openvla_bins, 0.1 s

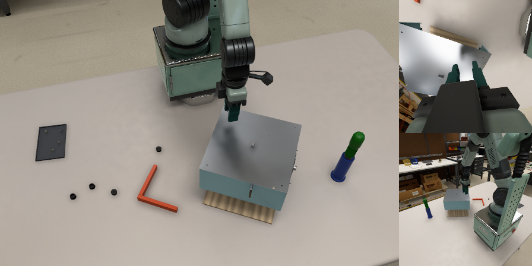R 92 -61 1114, 0 62 78, -18 -77 61, 32. Camera 1085, 0 -62 -78

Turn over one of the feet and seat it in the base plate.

111 130 134 127 129 131 88
